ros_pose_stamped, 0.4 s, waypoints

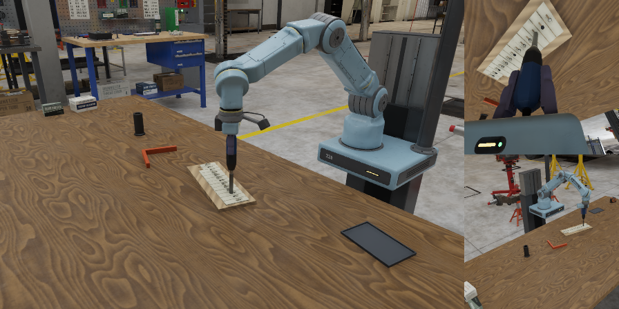R 687 -25 162, 0 0 -100, 70 71 0, 28. Base. Camera 1269 695 551, -58 -71 -40, -78 63 0
pose: {position: {x: 0.6866, y: -0.0251, z: 0.1620}, orientation: {x: -0.381, y: -0.925, z: 0.000, w: 0.000}}
gripper: {position: 0.0283}
base: {forward: 0.0000, left: 0.0000, turn_left: 0.000}

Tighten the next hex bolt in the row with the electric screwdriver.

pose: {position: {x: 0.6845, y: -0.0339, z: 0.1622}, orientation: {x: -0.381, y: -0.924, z: -0.032, w: 0.003}}
gripper: {position: 0.0000}
